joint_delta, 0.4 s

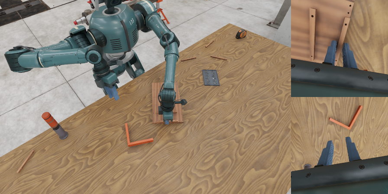R joints 139 63 -122 127 -80 80 135, 399 -258 246, 29 0 -96, 93 23 28, 30. L joints 90 -14 -122 38 -64 71 99, 553 -63 26, 0 0 -100, 78 -63 0, 16. Torso joints 320. Base. Camera 926 -431 851, -54 35 -76, 62 78 -7

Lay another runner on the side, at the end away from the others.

L502499502498502504499507 B500500500
